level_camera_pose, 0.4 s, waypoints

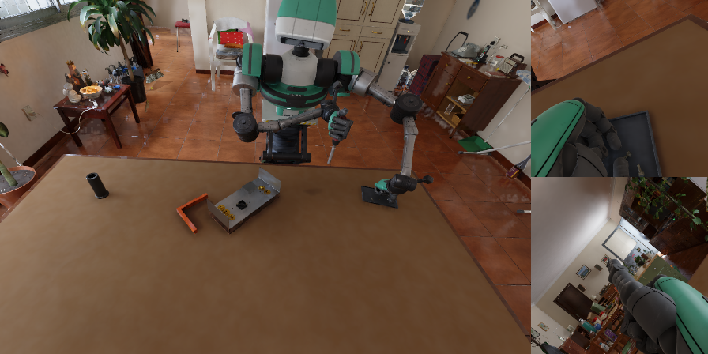R 326 385 668, 66 -9 -75, -75 -13 -65, 0, tips 66 94 80, 21 36 68, 5 32 57, -11 29 53, -28 35 67. L 588 748 714, 25 97 -3, 6 -5 -100, 2, tips 17 -35 106, 18 -60 108, 6 -43 74, -10 -40 66, -21 -39 59. Base. Camera 1515, 5 68 74, 100 -7 0
R581596417566491425425487435000t500500500i500500500m500500500r500500500l500500500 L647687429525597497506495400002t500500500i500500500m500500500r500500500l500500500 B500500500

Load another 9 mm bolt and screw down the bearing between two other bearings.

R581596417566492425425486435000t498501500i500501496m500503499r499502498l500501496 L648689429525597496506495400002
